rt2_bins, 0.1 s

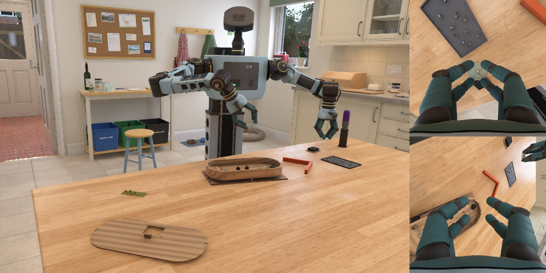R 470 -98 962, -3 62 -79, 26 76 59, 29, tips 19 -23 131, 19 23 131, -19 23 131, -19 -23 131. L 411 327 869, 0 1 -100, -27 -96 -1, 11, tips 19 13 131, 19 -14 131, -19 -14 131, -19 13 131. Base. Camera 1670 -640 1228, -93 27 -25, 27 96 2

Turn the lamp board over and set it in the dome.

0 125 131 125 136 150 107 187 128 128 128 128 128 128 128 128 128 128 128 128 127 118 130 128 128 135 255 128 128 128 128 128 128 128 128 128 128 128 128 128 128 128
